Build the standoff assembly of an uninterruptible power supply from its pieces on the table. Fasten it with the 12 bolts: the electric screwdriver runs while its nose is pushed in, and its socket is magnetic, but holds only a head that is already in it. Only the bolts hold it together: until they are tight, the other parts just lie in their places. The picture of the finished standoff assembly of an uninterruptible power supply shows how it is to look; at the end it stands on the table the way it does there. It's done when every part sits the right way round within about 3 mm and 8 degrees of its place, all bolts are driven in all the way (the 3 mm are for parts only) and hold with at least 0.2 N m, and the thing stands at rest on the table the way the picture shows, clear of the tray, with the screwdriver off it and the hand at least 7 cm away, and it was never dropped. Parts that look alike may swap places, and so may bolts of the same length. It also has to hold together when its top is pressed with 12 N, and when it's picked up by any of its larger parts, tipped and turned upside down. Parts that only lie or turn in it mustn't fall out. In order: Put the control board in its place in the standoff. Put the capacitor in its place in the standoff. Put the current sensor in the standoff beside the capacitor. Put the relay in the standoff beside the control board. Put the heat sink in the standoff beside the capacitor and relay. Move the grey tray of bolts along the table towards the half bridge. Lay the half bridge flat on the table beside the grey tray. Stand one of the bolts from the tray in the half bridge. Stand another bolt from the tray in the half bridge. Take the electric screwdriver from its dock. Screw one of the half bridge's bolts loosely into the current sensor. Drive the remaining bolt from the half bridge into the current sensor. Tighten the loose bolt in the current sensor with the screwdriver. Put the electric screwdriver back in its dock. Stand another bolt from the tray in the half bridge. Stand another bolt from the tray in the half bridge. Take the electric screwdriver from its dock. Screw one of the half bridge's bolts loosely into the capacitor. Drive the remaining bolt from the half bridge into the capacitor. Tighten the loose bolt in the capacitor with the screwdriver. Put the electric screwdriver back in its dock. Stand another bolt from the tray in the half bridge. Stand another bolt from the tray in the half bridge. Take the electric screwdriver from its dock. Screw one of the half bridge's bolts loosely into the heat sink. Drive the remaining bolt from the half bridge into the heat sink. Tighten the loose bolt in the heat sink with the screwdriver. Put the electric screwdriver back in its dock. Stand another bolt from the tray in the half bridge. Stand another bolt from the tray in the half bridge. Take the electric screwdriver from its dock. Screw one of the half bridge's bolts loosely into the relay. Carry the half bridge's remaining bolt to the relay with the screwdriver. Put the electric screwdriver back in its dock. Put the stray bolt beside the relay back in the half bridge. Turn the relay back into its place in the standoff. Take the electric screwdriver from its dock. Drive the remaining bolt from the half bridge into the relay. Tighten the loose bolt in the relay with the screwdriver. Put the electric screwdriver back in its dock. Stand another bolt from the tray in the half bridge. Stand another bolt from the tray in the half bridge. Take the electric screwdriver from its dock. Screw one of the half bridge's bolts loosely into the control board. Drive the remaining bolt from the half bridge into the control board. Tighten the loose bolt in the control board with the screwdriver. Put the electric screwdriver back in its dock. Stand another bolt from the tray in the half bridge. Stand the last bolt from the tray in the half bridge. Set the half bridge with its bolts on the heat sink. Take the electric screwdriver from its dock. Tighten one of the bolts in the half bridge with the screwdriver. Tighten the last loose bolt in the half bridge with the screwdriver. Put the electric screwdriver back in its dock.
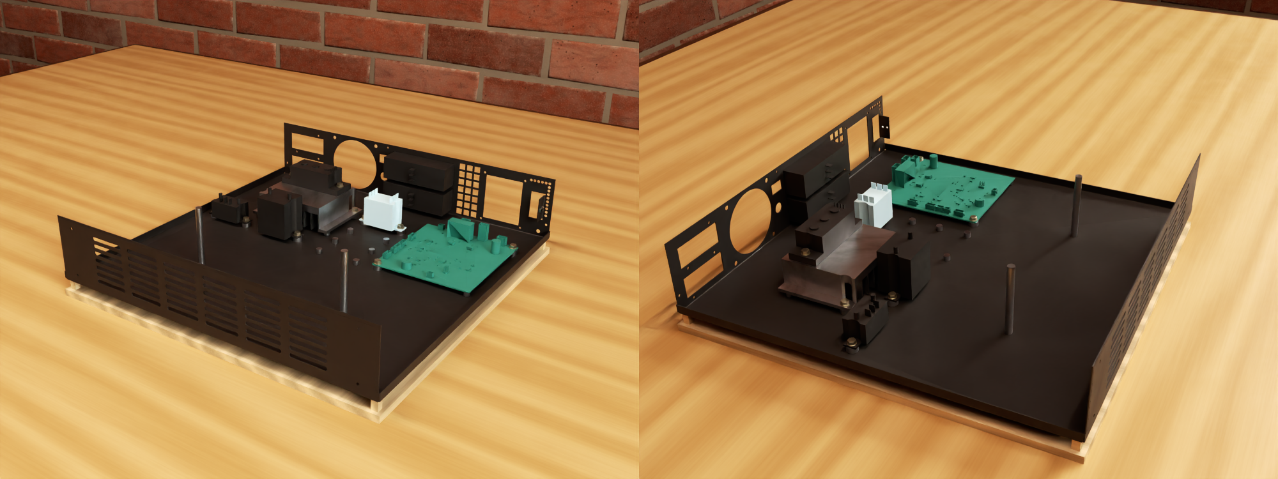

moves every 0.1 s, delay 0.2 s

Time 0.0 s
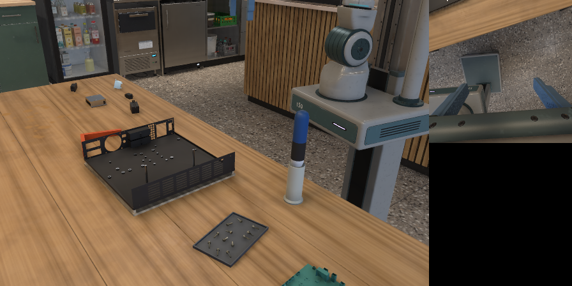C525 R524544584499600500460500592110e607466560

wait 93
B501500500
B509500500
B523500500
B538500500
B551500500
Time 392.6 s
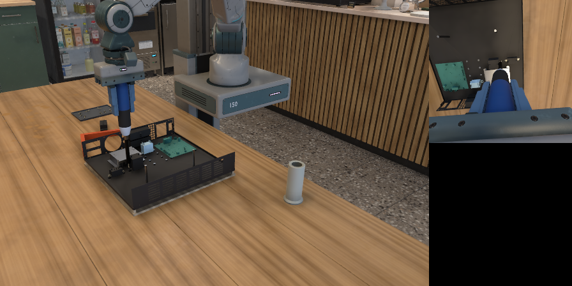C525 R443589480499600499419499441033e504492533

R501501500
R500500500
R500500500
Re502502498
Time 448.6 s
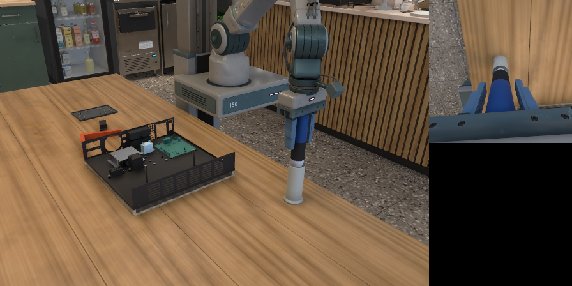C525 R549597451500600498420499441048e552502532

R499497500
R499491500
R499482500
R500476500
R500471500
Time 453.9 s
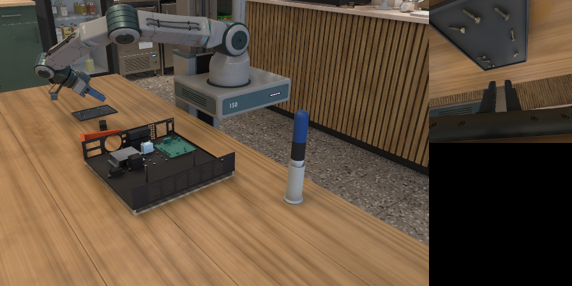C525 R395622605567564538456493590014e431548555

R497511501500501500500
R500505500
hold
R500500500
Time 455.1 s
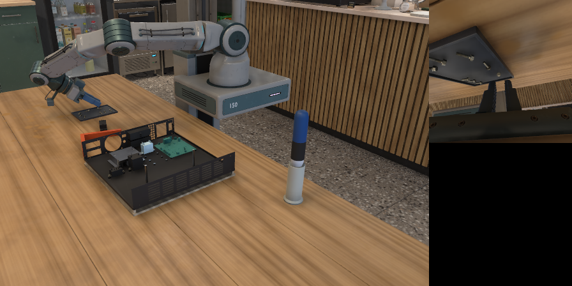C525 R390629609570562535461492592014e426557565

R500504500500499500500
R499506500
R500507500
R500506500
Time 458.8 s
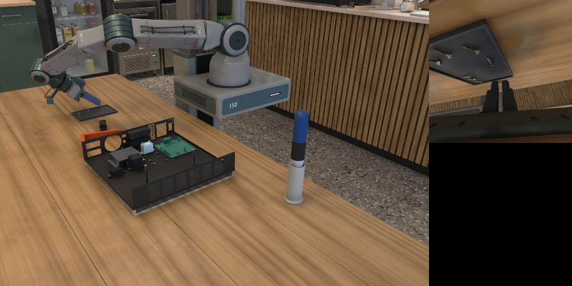C525 R390627608565566538456492589006e428552560

R503501485489478516500
R503501485487478515500
R502500484486478514500
R502500483485478513500
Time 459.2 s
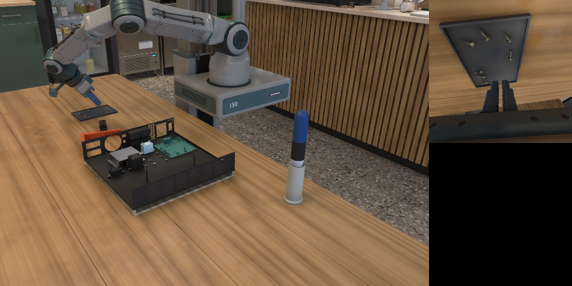C525 R391626603540581543437491577006e440534547

R503500482484479512500
R504499482483479511500
R504498481482479509500
R505498480482478508500
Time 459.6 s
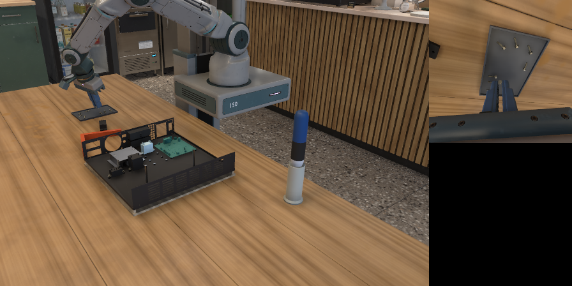C525 R392627596508595531416490553006e449515548

R506498479481478506500
R507497479480478505500
R507497480480478503500
R508497480480478502500
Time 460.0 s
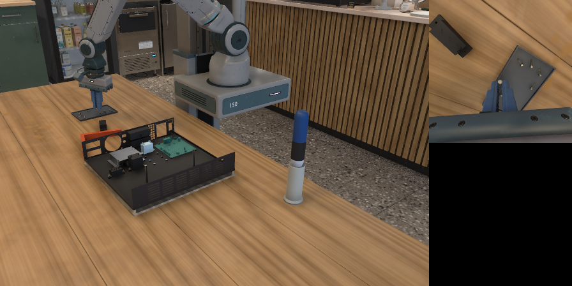C525 R394626587491599506404490528006e451499566

R509496479479478500500
R510496480479478498500e492504545
R510497481480479497500
R509502484483482496500
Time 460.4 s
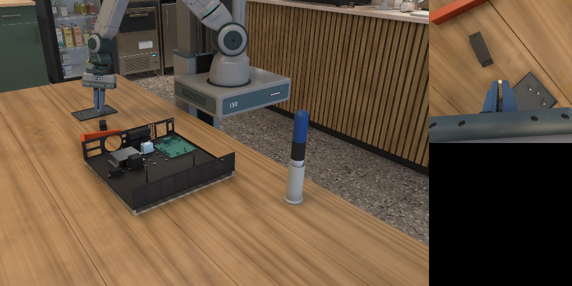C525 R397625579491597476400491499006e450494590

R507506489488487497500
R504510494493493498500
R502510497
R501507500
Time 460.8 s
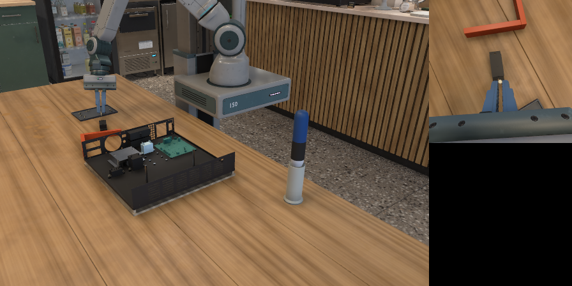C525 R401625573504589454403492476006e446498601

hold
hold
hold
hold
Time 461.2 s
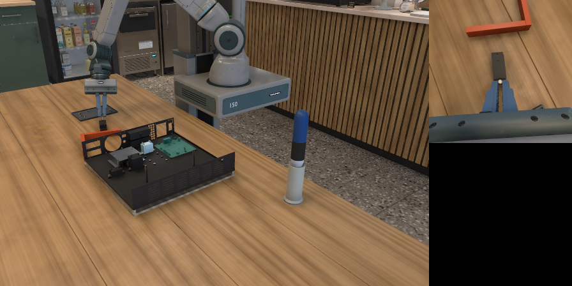C525 R401628572505588452404492474006e444501603

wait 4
R500501500500500499500
R500504500501499497500
R500507500501499496500
R499508500501499496500
R499506500501499497500
R500505500
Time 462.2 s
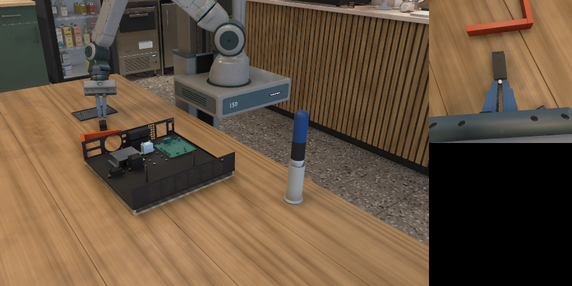C525 R401629572508588453404495474006e442502602

R500503500
R500502500
hold
hold
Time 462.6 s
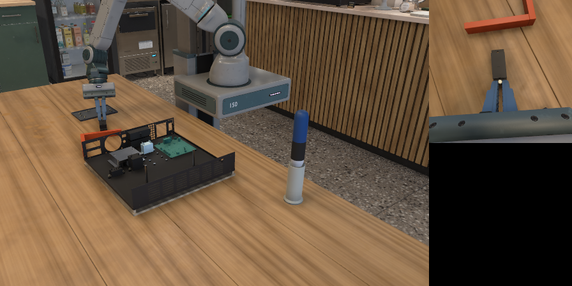C525 R401632572512588454404498473006e440505600

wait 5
R500501500
R500500500
R500498500
R500497500
hold
R500499499
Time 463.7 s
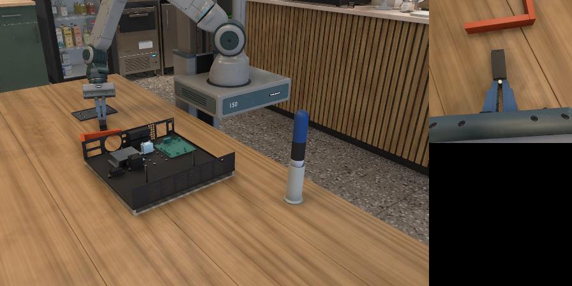C525 R401632572512588454404498473006e440504600

R500500499
R500501499
R500503500
R500503500
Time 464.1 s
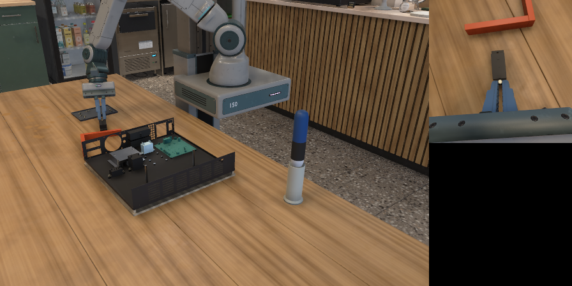C525 R401631572512588454404498473006e441504600

R500502500
hold
R501501500
hold
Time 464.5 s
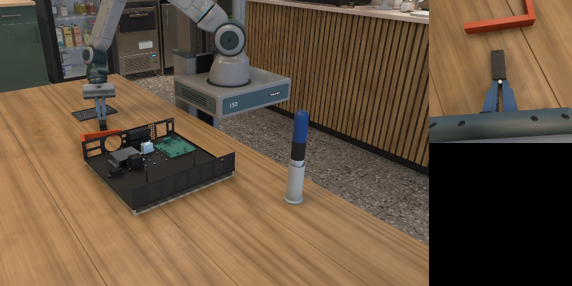C525 R401632572512588454404498473006e440505600

hold
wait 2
R500501500
R500502500
R500502500
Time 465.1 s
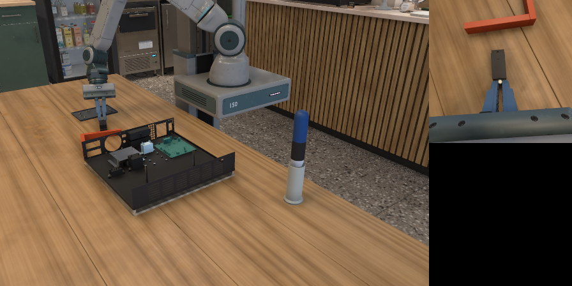C525 R401632572512588454404498473006e440505600

R500502500
hold
R500501500
hold
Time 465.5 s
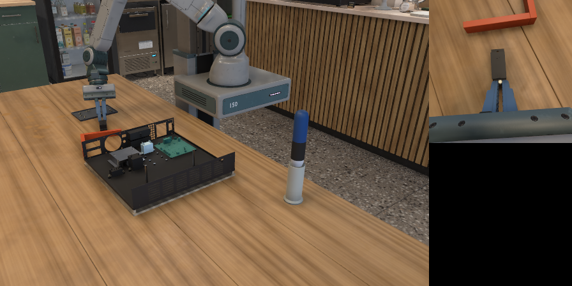C525 R401633572512588454404498473006e440505601

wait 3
R500500500500500500515
R500500500500500500506
hold
hold
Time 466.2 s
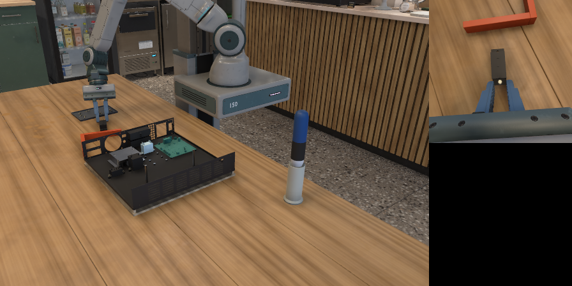C525 R401633572512588454404498473020e440505601

R500498501
R499493502
R499488504501502500500
R498485507503506501500
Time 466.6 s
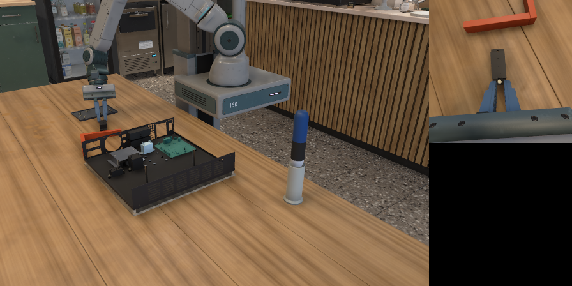C525 R401632572512588454404498473012e440505601

R497487510506512502500
R495493512510520502500
R496498512513525502500
R497500512514527501500
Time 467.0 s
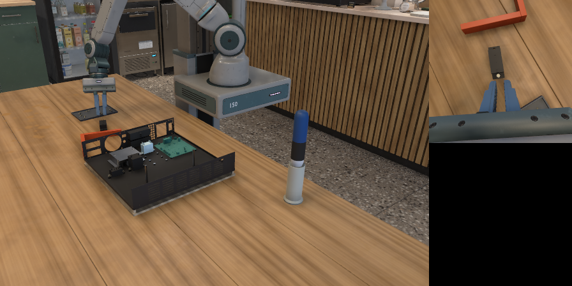C525 R400627575505591458401498484012e444500600

R497500513514527500500
R498501514514527498500
R499501514515527497500
R500500514515527496500
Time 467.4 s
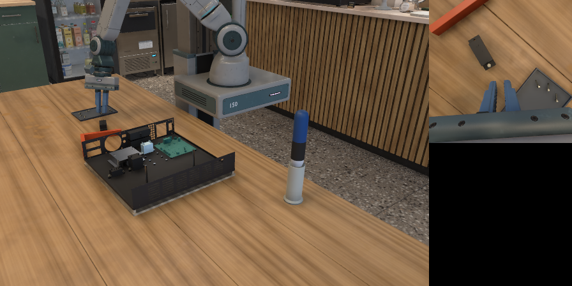C525 R399627581492597477402497522012e449495590

R501500513514527495500
R501500513513528493500
R501500512512528492500
R501500512511527491500
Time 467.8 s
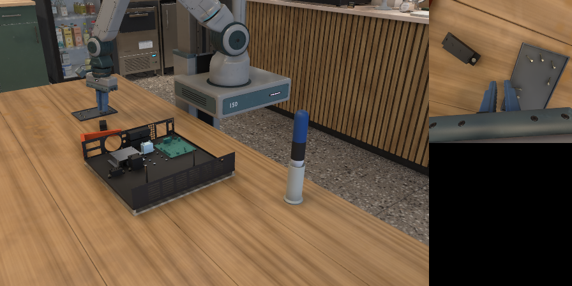C525 R399627587493600499417495556012e452497572

R502500513511527489500
R503500513510527488500e490532472
R504499511508527488500
R504499510507527488500
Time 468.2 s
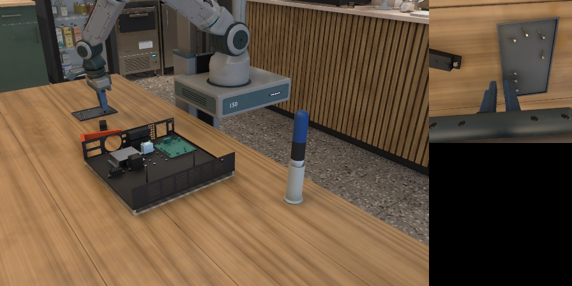C525 R400627592510599514444494583012e451506555

R504499510505527487500
R504499509504527486500
R504498509503527486500
R504497508501527485500
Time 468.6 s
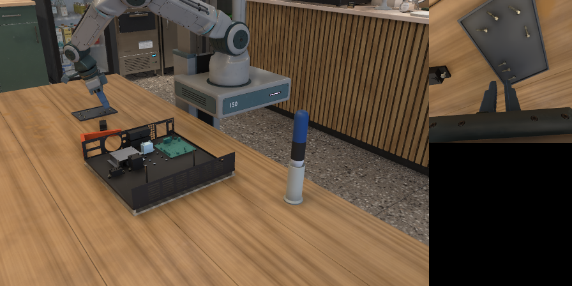C525 R401626596532594514478493597012e445518551

R503497507499526485504
R502498506498526486500
R502498506497527486500e480522529
R502498505496527486497
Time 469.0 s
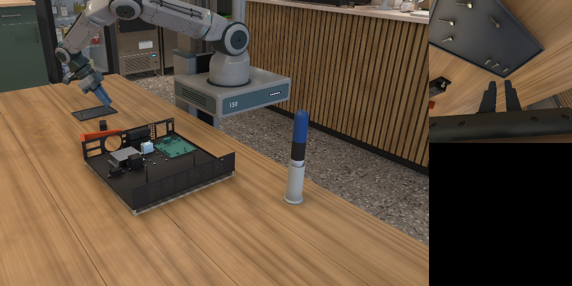C525 R403625599552586502510492599014e435528559

R501498505494527487500
R499497503493526488500
R499499503492524489500
R499505503493519492500e491509534
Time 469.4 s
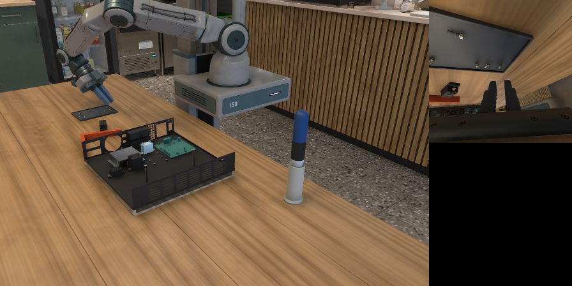C525 R403625601563572472548492587013e428536571

R499510503495513495500e494506528
R499511501498506498500
R500510500
hold
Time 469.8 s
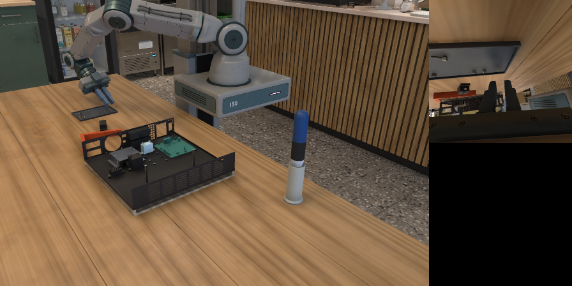C525 R403627602561562451567493574013e424540585

hold
hold
hold
hold
hold
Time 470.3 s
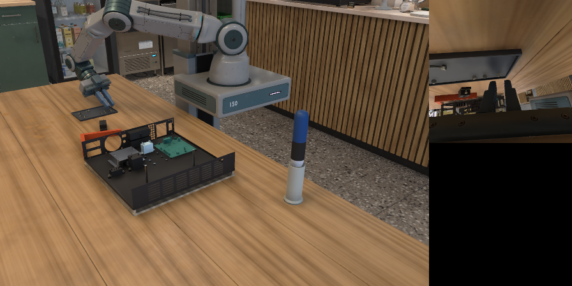C525 R403629602561562451567492574013e423541586

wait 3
R500501500500500500503
R500503500500498500500
R500504499500496500494
R500506499500495500500
R500506499500496500500
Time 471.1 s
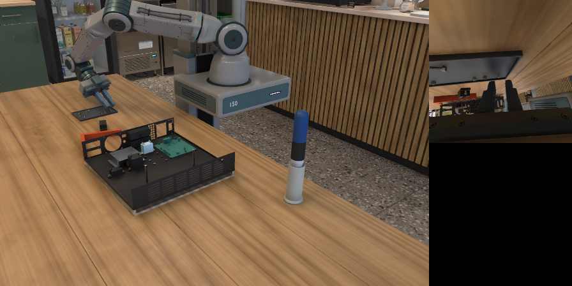C525 R403630602562562452566492575012e423542586

R500506500
R500504500
R500503500
hold
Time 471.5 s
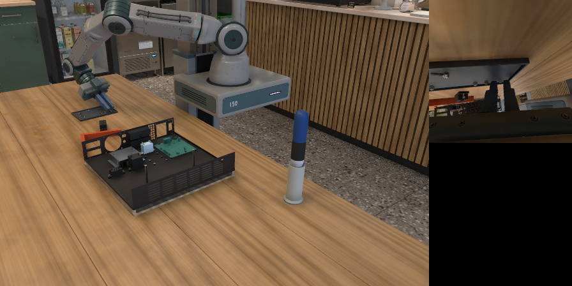C525 R403632602564562455562492578010e423544585

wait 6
R500501500
R500500500
hold
R500500500500500500491
hold
hold
hold
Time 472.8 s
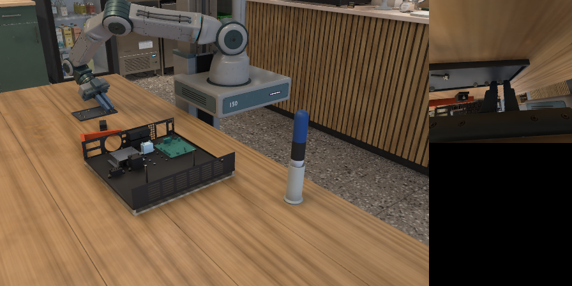C525 R403632602564562455562492578007e423545586

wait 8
R500497500
R500492500
R501485497502501502500
R501479490505503506500
R501476481510505511500
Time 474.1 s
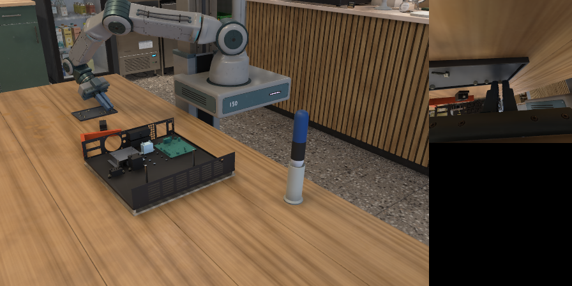C525 R403631602564562455562492578006e423544586

R502478473515508515500
R503483468519510518500
R502490467520511519500
R501496467521511518500
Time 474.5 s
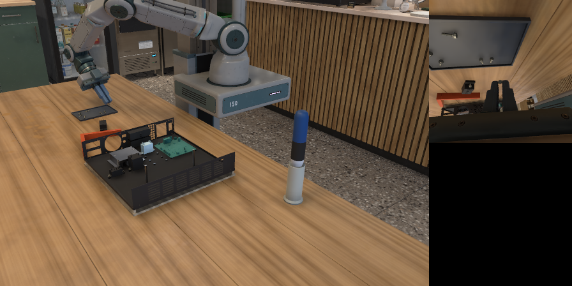C525 R403622595551575459569492572006e430528574

R500500467522511517500
R501501467523511517500e551486442
R503501468524510517500
R504501469524510516500
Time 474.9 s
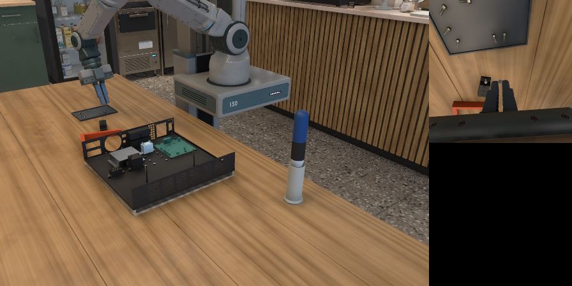C525 R404620581524595478581492557006e447512553

R504501469524510514500
R505503469525510513500
R505506470526510513500
R504509472524509511500e552560449
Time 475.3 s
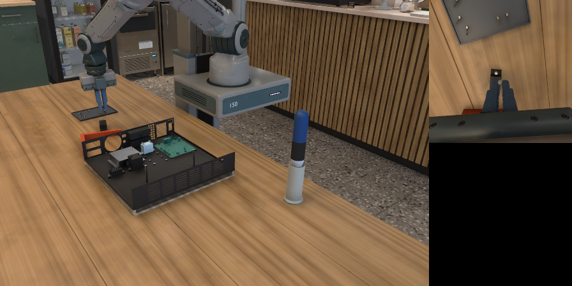C525 R406620568501600509590495542006e469513529

R503513478520507509500
R502515485514505506500
R502514493
R501511498
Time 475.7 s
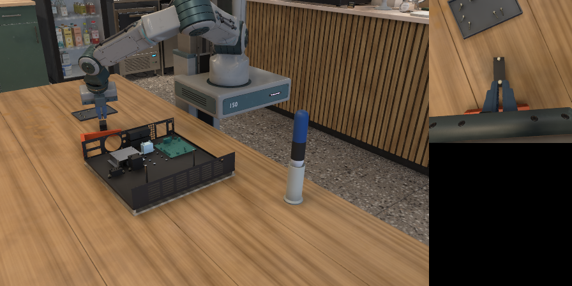C525 R407623557489590541596498530006e490535509

hold
hold
hold
R500500501
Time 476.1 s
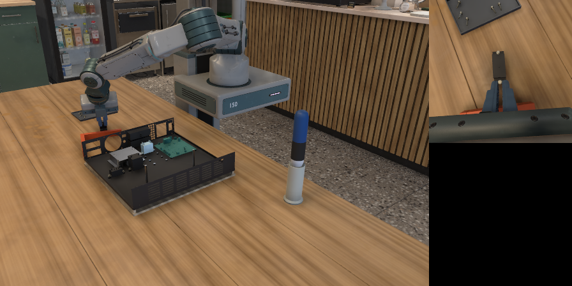C525 R408628555488588547596499527006e492542506

hold
hold
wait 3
R500501500501500499500
R500504501501499498500
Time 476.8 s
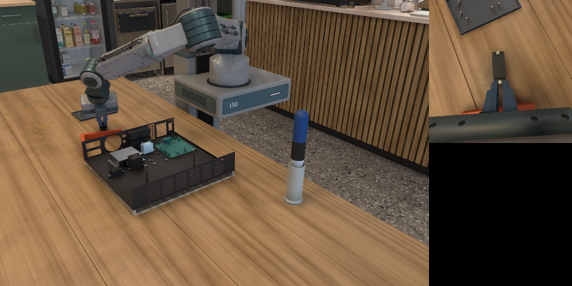C525 R408628555488588546596499527006e492541506

R500508501501499497500
R500508501
R500507501500499498500
R499505501
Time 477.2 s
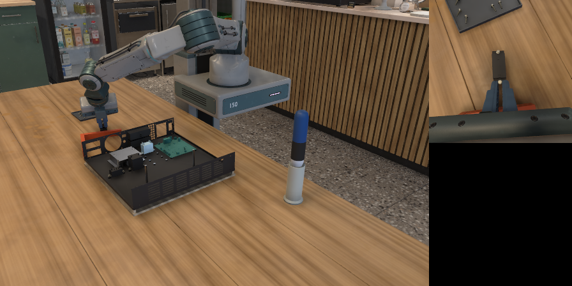C525 R408630555490587547596495528006e491543506

R499504500
R500502500
hold
hold
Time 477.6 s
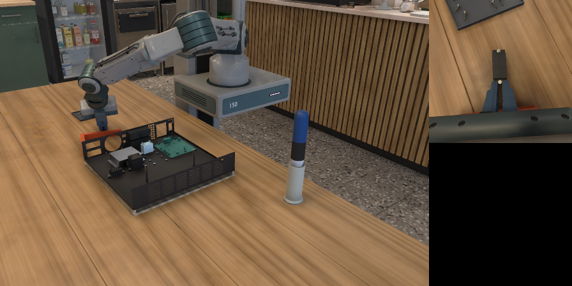C525 R407632555491588547596494529006e489544507

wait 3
R500501500
hold
R500500500
R500498500
